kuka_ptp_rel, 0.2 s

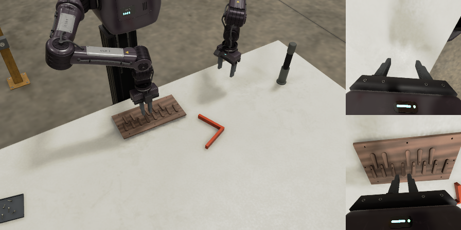R joints 83 34 -104 110 -74 -17 168, 414 -108 68, 10 -1 -99, 5 100 -1, 21. L joints 103 71 -122 115 -70 -5 52, 389 329 93, 0 -1 -100, -98 -17 0, 68. Torso joints 720. Base. Camera 1349 -524 1148, -58 34 -74, 51 86 0

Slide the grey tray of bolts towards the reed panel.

R: PTP_REL {A1 -0.05, A2 0.79, A3 -0.06, A4 0.30, A5 0.38, A6 -0.05, A7 -0.57}
L: PTP_REL {A1 0.06, A2 -0.52, A3 0.14, A4 0.35, A5 -0.27, A6 -0.11, A7 0.86}
SET_base({forward 0.0, left -14.3, turn_left 0.01})
